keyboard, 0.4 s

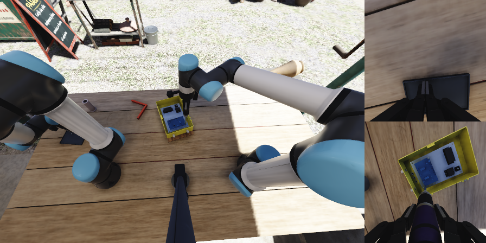R 22 611 442, 0 100 0, 8 0 100, 44. L -742 806 403, 0 100 0, 98 0 -20, 0. Camera 847, 0 87 50, 100 0 0

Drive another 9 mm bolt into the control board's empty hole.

R> f4 x9
